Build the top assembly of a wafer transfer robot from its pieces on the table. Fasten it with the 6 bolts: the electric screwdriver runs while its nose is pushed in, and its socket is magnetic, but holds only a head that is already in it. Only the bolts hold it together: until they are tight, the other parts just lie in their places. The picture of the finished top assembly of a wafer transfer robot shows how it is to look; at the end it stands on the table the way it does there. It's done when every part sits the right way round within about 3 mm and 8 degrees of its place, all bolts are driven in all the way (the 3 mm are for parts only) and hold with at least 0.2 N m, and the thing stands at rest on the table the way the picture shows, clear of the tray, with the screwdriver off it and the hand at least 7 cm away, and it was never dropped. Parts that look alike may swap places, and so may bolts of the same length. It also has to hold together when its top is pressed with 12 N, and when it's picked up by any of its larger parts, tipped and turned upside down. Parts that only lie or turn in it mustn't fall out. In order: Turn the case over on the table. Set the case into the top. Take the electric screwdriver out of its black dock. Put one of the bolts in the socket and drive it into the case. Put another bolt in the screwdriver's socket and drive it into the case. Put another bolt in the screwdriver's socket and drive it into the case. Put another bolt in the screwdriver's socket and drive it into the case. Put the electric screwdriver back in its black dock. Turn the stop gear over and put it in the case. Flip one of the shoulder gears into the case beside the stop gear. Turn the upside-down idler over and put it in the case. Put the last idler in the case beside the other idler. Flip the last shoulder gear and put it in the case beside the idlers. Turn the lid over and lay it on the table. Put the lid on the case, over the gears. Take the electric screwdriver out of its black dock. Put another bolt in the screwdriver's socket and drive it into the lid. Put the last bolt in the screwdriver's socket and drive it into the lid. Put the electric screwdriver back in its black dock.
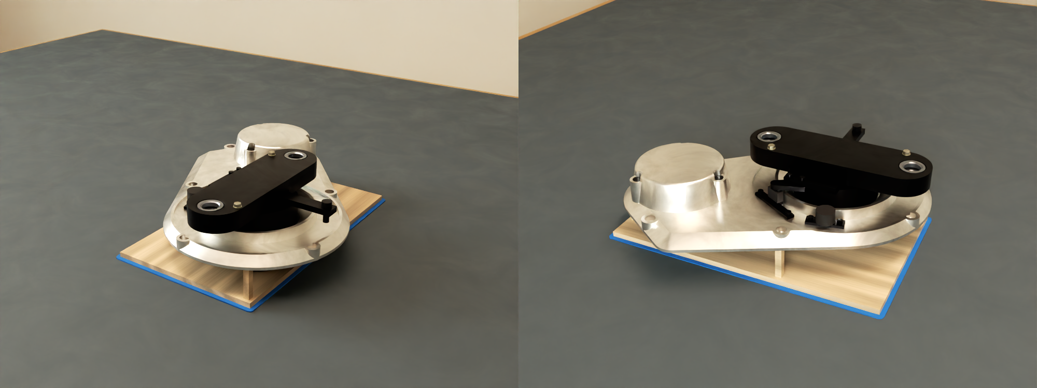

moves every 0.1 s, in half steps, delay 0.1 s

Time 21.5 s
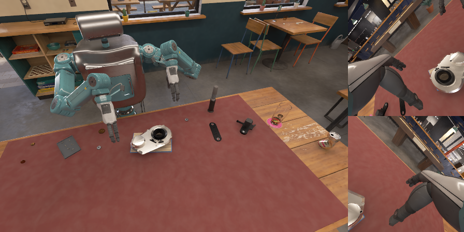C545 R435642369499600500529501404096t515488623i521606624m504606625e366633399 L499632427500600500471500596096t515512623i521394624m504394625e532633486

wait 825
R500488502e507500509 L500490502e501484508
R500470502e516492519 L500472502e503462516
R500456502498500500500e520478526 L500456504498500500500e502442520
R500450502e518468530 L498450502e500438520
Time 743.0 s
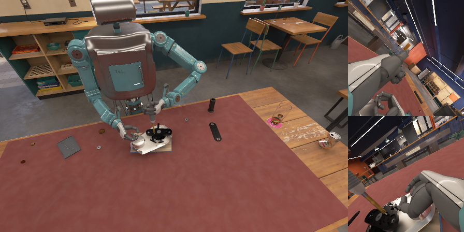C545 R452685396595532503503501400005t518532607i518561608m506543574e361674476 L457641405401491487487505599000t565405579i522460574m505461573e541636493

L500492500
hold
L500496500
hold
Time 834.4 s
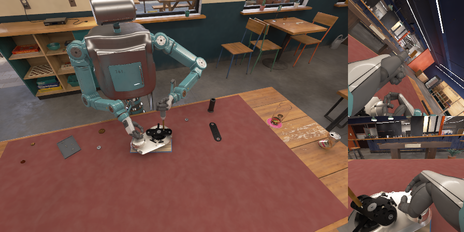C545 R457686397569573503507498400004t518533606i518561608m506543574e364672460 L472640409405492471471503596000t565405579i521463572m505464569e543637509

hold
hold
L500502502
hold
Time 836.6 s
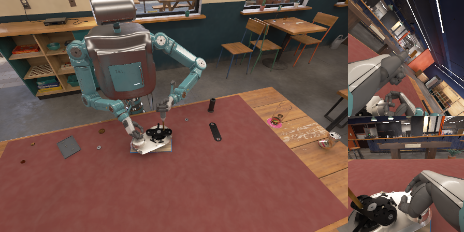C545 R457686397569573503507498400004t518533606i518561608m506543574e364672460 L472643409405492471471503596000t565405579i522463571m505465569e543638509

L500500500
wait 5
L500502500
L500504500
L500506500i500499494
L500508500
hold
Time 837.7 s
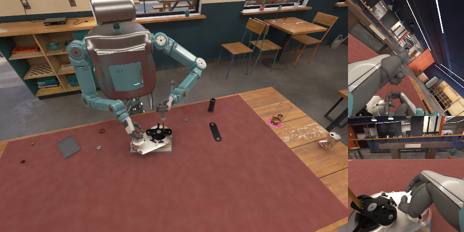C545 R457686397569573503507497400004t518533606i518561608m506543574e364672460 L471643410404492471471504596000t565405579i522463571m505465569e543638508

hold
L500506500
hold
L502508500
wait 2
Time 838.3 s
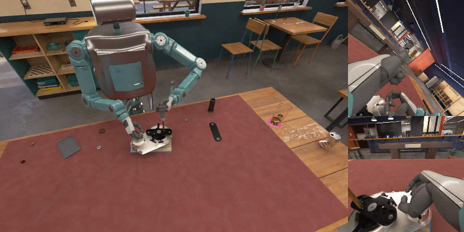C545 R457686397569573503507498400004t518533606i518561608m506543574e364672460 L471643410404493471471504596000t565405579i522463571m505465569e543638508

hold
hold
Le500498496
hold
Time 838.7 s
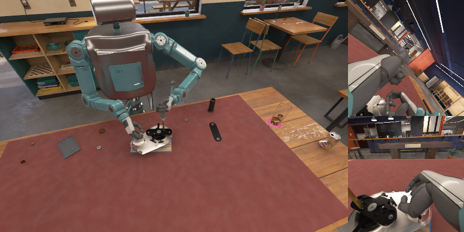C545 R457686397569573503507498400004t518533606i518561608m506543574e364672460 L471643410404493471471504596000t565405579i522463571m505465569e543638508

hold
L500508500
hold
hold
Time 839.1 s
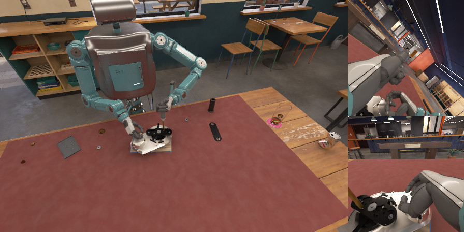C545 R457686397569573503507497400004t518533606i518561608m506543574e364672460 L471643410404493471471504596000t565405579i522463571m505465569e543637508

hold
hold
L502508500
hold
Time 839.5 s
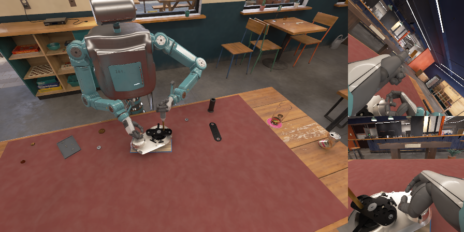C545 R457686397569573503507497400004t518533606i518561608m506543574e364672460 L471644409404493471471504596000t565405579i522463571m505465569e543637508

hold
hold
L500508500
hold
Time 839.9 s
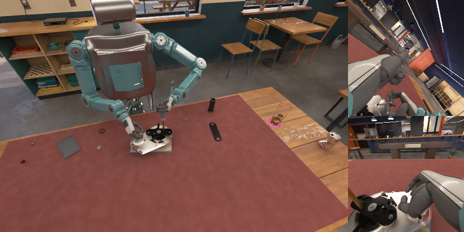C545 R457686397569573503507497400004t518533606i518561608m506543574e364672460 L472644409404493471471504596000t565405579i522463571m505465569e543637508

hold
hold
hold
L500508500
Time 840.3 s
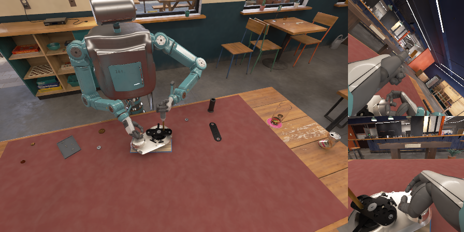C545 R457686397569573503507497400004t518533606i518561608m506543574e364672460 L471644409404493471471504596000t566405579i522463571m505465569e543638508

hold
hold
hold
L502508500
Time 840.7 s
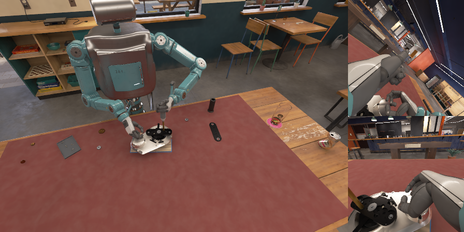C545 R457686397569573503507497400004t518533606i518561608m506543574e364672460 L471644409404493471471504596000t566405579i522463571m505465569e543638508

hold
hold
hold
hold
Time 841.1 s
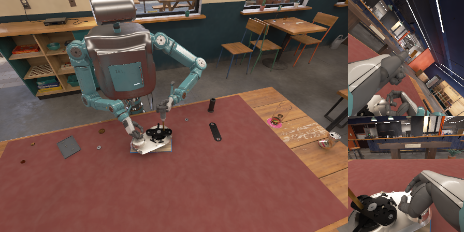C545 R457686397569573503507497400004t518533606i518561608m506543574e364672460 L472644409404493471471504596000t566405579i522463571m505465569e543638508

L500508500
hold
hold
hold
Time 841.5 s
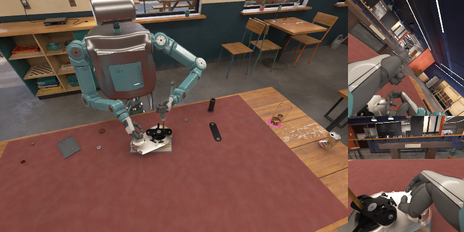C545 R457686397569573503507497400004t518533606i518561608m506543574e364672460 L471644409404493471471504596000t566405579i522463571m505465568e543638508

hold
L500508500
hold
hold
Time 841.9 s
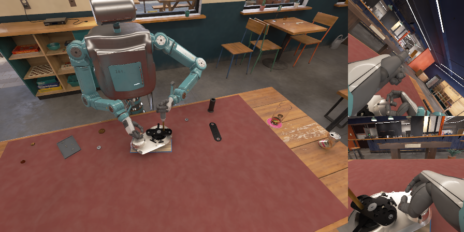C545 R457686397569573503507497400004t518533606i518561608m506543574e364672460 L471644409404493471471504596000t566405579i522463571m505465568e543638508

L502508500
R494496497500498500500e485496487
R478490494500494502500
R459486490496486504500i500501500e441486463 Lm500498493
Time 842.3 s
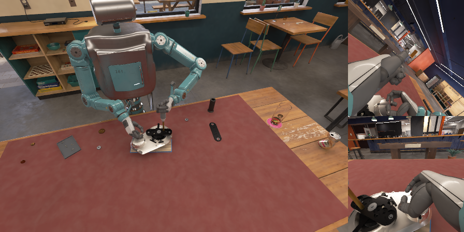C545 R457685397569573503507498400004t518533606i518561608m506543574e363671459 L472645409404493471471504596000t566405579i522463571m505465569e543638508

R439486491494478505500
R425490488493470507500t500499501
R415494485493466509500
R413496485491464509500 L500508500
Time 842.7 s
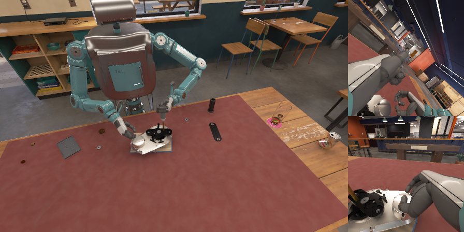C545 R445683395565576510522494403005t518533606i518562608m506543574e347667451 L471645409404493471471504596000t566405579i522463571m505465568e543638508

R411500486491464509500
R411502486491464509500
R411504484493464509500
R413508487493464509500
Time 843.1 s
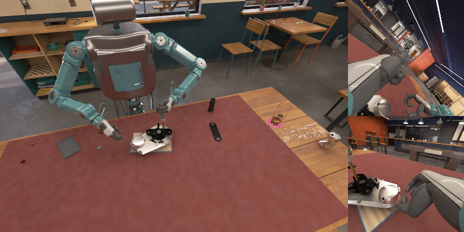C545 R425683392555581520547490412005t518532607i518562608m506543574e326653443 L471645409404493471471504596000t566405579i522463571m505465568e543638508

R413508487491464509500
R413510487491464509500t500499500i500501500
R413510485491464509500
R413512487491464509500
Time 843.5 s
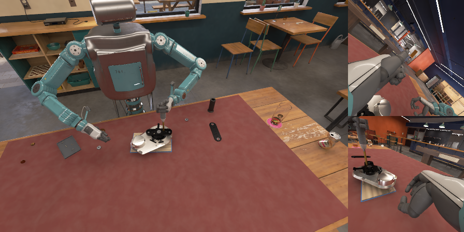C545 R406684390543586528569489428006t518532607i518562608m506543574e314640440 L471645409404493471471504596000t566405579i522463571m505465568e543638508

R413512487491464509500
R413512489493464509500
R415512487491464511500
R415514487491462511500
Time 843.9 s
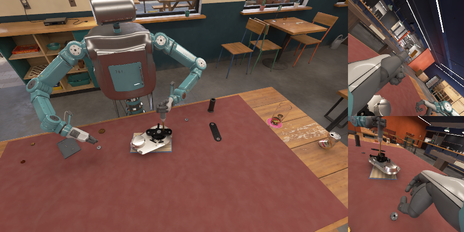C545 R387687387530590532585490449007t518531607i518563608m506543574e311636440 L471645409404493471471504596000t566405579i522463571m505465568e543638508

R415514487491462511500
R417516489491464511500
R417518489491464511500
R418522491491466509500
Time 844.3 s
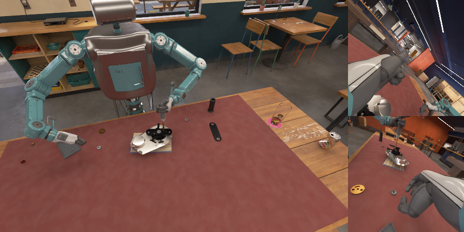C545 R368690385515594531596493474007t518531607i518563608m506543574e312634437 L471645409404493471471504596000t566405579i522463571m505465568e543638508

R426524492493468509500
R438524493493474509500
R455522492495482508500
R470516495497488506500 Lm500497493
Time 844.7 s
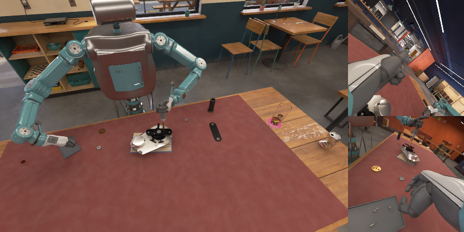C545 R352694383503596527600498496007t518531607i518563608m506543574e314633434 L471645409404493471471504596000t566405579i522463571m505465568e543638508

R488508497
hold
hold
hold
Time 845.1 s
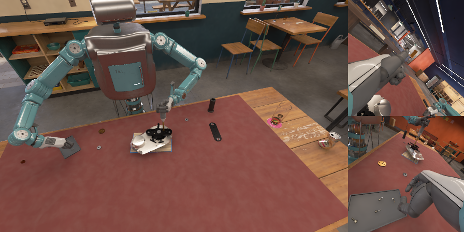C545 R348696382500596526600500502007t518531607i518563608m506543574e316634433 L471645409404493471471504596000t566405579i522463571m505465568e543638508

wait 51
R500508502
R499524508
R499542514
R498556518
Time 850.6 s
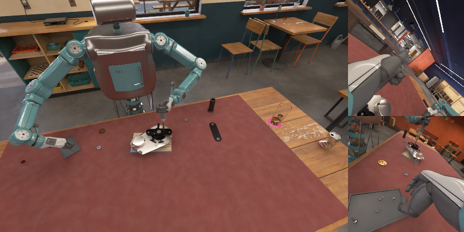C545 R348699383499596526600500501007t518531607i518563608m506543574e316634433 L471645409404493471471504596000t566405579i522463571m505465568e543638508

R499558516
R499550510
R500534502
R500516500
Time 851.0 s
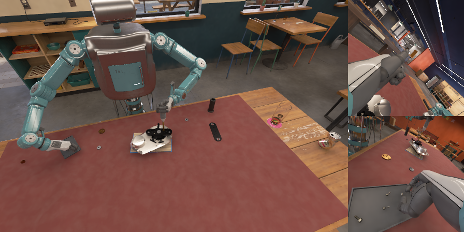C545 R348710386500596527600500501007t518531607i518563608m506543574e318639434 L471645409404493471471504596000t566405579i522463571m505465568e543638508

R500504500
hold
hold
hold
Rt499499500
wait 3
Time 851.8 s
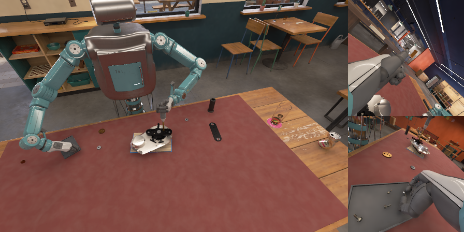C545 R348712386499596526600500501007t517531606i518563608m506543574e319640434 L471645409404493471471504596000t566405579i522463571m505465568e543638508

hold
R500504498
hold
R500506500
hold
R500504500
Rt500501500i500499500
Rt500503499i500497499m500500498
Rt500505498i500495498m501500497
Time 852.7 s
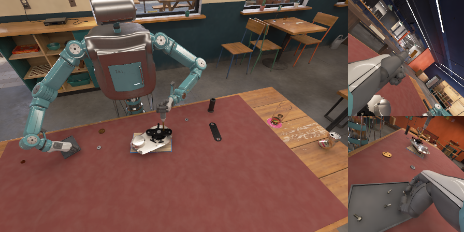C545 R348712386499596526600500501007t518531606i518562607m506543574e320640434 L471645410404493471471504596000t566405579i522463571m505465568e543638508

R502504500t500505498i500495498
R502504500t500504499m500500497
Rt500503500i500497500m500500497
Ri500498500m500500497
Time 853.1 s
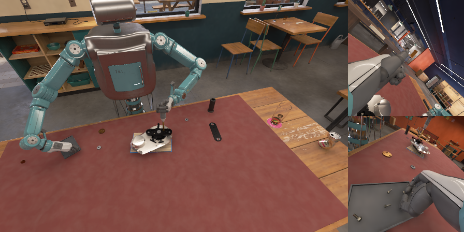C545 R348712386499596526600500501000t518536604i519558605m506543571e320640434 L471645409404493471471504596000t566405579i522463571m505465568e543638508

R500504500t500502500i500498500m500500497
Rm500500497
Rt500500501i500501501m500500497
Rt500500501i500500501m500500497
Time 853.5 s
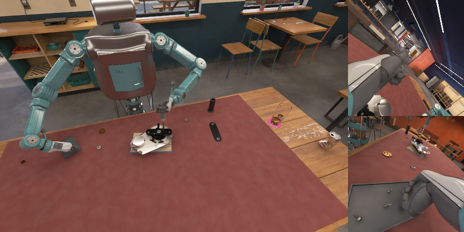C545 R348712386499596526600500501000t518539604i519555605m507543567e320640434 L471645410404493471471504596000t566405579i522463571m505465568e543638508

Rm500501498
Rt500502500i500498500
Rt500503500i500497500m500501499
Rm500501499
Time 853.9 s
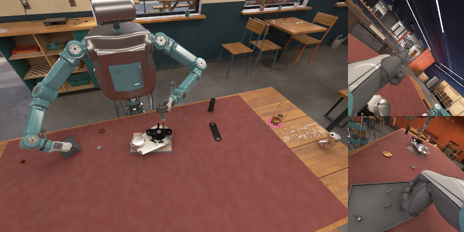C545 R348712386499597526600500501000t518539604i519555605m507544564e320640434 L471645410404493471471504596000t566405579i522463571m505465568e543638508

Rt500503500
R500506500i500497499
Rt500503499m500500499
R500504500
hold
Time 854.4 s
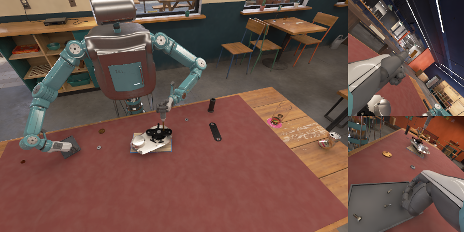C545 R348712386500597526600500501000t518540604i519554606m507545563e320640434 L471645410404493471471504596000t566405579i522463571m505465568e543638508

hold
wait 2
Re527538512
hold
Rt500503499
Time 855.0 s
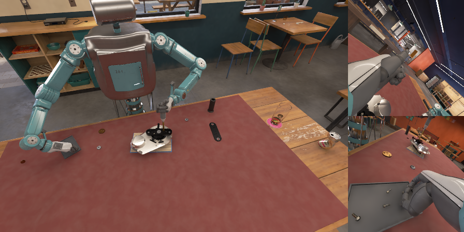C545 R348712386500597526600500502000t518540604i519554606m507545562e322642434 L471645409404493471471504596000t566405579i522463571m505465568e543638508

hold
hold
R500502502
R500498502
R500492500i501496499
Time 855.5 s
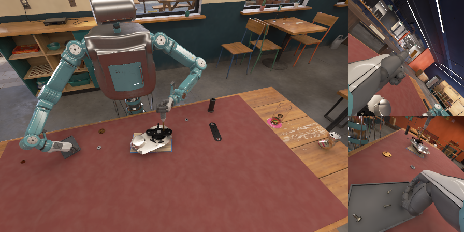C545 R348712386499596526600500502000t518540605i519554606m507545562e323644435 L471645409404493471471504596000t566405579i522463571m505465568e543638508

R500484498t500503499
R500478498t500504498
R500472498
R500476498t500505498i500496498
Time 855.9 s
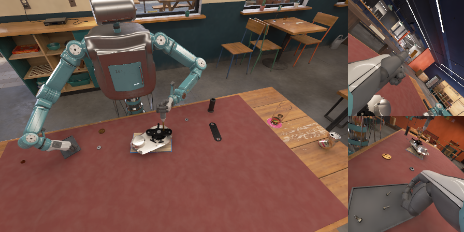C545 R348709386499597526600500502000t518540605i520553607m507545562e321644436 L471645409404493471471504596000t566405579i522463571m505465568e543638508

R500488500
hold
hold
Ri501495497
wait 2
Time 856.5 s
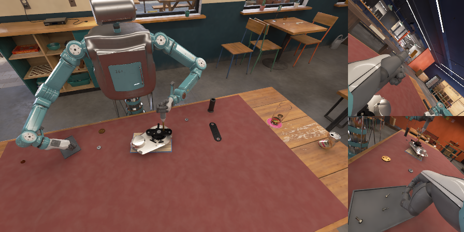C545 R348706386499596526600500502000t518541606i519553607m507545562e320643437 L471645409404493471471504596000t566405579i522463571m505465568e543638508

hold
hold
hold
hold
hold
hold
Rt501504498
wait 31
R504494500502502498500 L502504500
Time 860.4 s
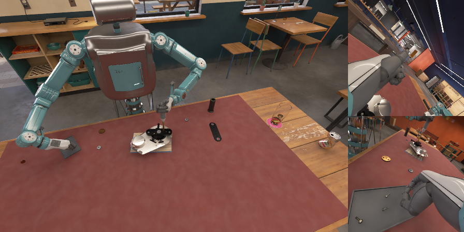C545 R348706386499596526600500502000t518541606i519553607m507545562e320643437 L471645409404493471471504596000t566405579i522463571m505465568e543638508

R510484501504504496500 L502496500
R518476502509506493500 L500486500
R526474502515510489500 L496476500
R534472503521514486500 L488462497i500498494
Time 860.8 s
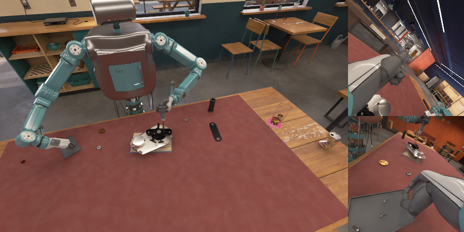C545 R351703386504595531600496498000t518541606i519553607m507545562e320643437 L471643409405493471471503596000t566405579i522464571m505465568e543637508

R540474503526518482500 L476458496
R546476506528520480500 L466456493500502500500
R546478506528520480500 L456456492
R548478506526520480500 L451456492
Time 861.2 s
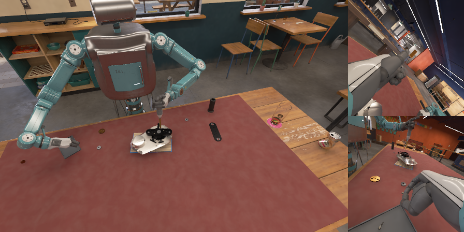C545 R360697388521586546598486483000t518541606i519553607m507545562e323644435 L466634408404492472472503596000t566405579i521464571m505465568e542639507

R548480506526520480500 L449458492500502498500
R547482508528518480500 L447460491
R548482506528518480500 L445462491500502500500
R548482506526520480500 L445466491500502500500
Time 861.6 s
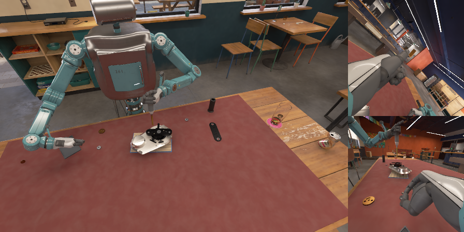C545 R371692390539572558591477466000t518541606i519553607m507545562e327647435 L455626406404492473473503596000t566405579i521464571m505465568e534648501

R547484508526520482500 L445464491500502498500
R547484510528520482500 L445464491m500497493
R549486508528520480500 L445464489500502498500
R549486510526520480500 L445466489
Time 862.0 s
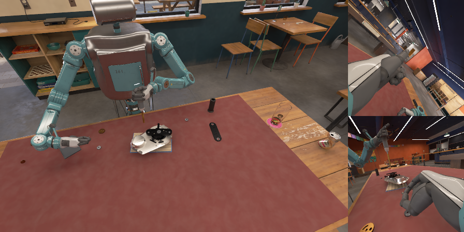C545 R382687391556553563582474449000t518541606i519553607m507545562e330652439 L443618404404492475474503597000t566405579i521464570m505465568e523656493

R549486512526520480500 L443468489
R547486512526520480500e505526535 L443468489500502500500
R549488510528520480500 L445468489i501498494
R549490510528520480500 L447468489502502498500
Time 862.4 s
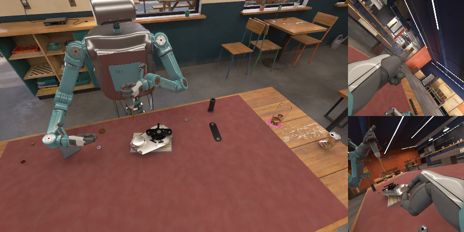C545 R393684394571532562570475433000t518541606i519553607m507545562e332658445 L431612402403492476476503597000t566405579i521464570m505466567e511659483

R551490512526520480500 L445468489
R551490512526520480500 L443466491500502498500
R551488512526520480500 L441468491
R551488512528520482500t501505498 L443472489500502498500e451486462
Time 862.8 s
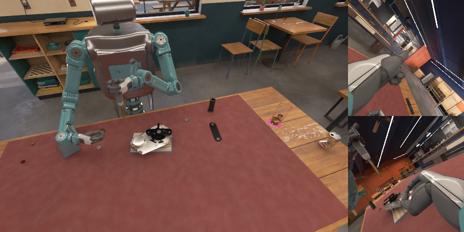C545 R404680396583509555556481419000t518541606i519553607m507545562e336664454 L419605400403493478477502597000t566405579i522464570m505466567e500659474

R551488512528520482500 L447474489m500497493
R549490512526518482500 L455476492
R545492512524518482500 L460480493
R539492513519516486500 L466484493500502498500e478486478
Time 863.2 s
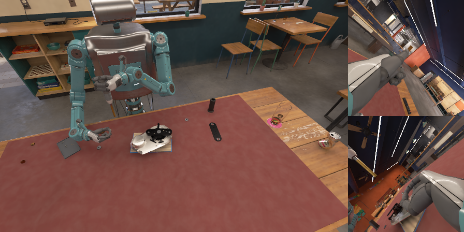C545 R415677398589488543543491410000t518541606i519553607m507545562e341669463 L408600398403493479479502598000t566405579i522464570m505466567e489656467

R531492513515512489500 L474488494i500498494e492484479
R519494508509506493500 L486492497
R510498503504502496500 L494496499
Le504496496
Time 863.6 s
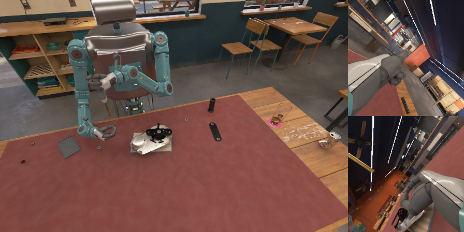C545 R421675399591478535536497407000t518541606i519553607m507545562e346671471 L404598397402493480479502598000t566405579i521464570m505466567e486653463

hold
hold
hold
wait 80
Rt502505497
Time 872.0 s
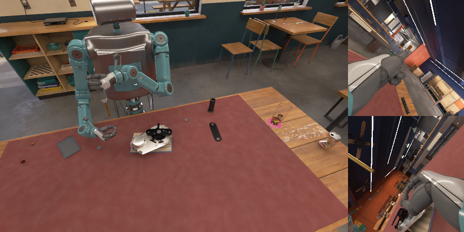C545 R421675399591478535536498407000t518541606i519553607m507545562e346672471 L404598397402493480479502598000t565405579i521464570m505466567e486653463

hold
hold
Rt501505497
hold
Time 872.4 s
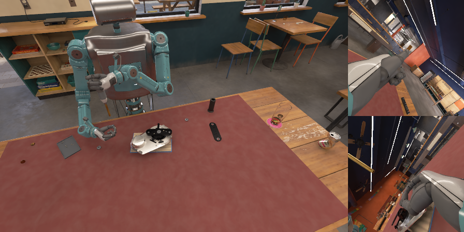C545 R421675399591478535536498407000t519541606i519553607m507545562e346672471 L404598397402493480479502598000t565405579i521464570m505466567e486653463

hold
hold
hold
hold
Rt500505497
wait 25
L500502500
R500500500500494500500 L500512500
R500500498500484500500 L500526500
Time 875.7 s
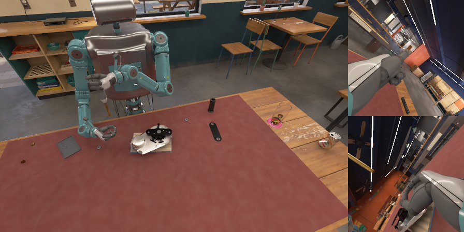C545 R421675399591478535536498407000t519541606i519553607m507545562e346672471 L404598397402493480479502598000t565405579i521464570m505466567e486653463

R502500498500474500500 L500538500
R502500498500470500500 L500546502
R502500498500466500500 L500554502502500498500
R500500498500464500500 L500558500
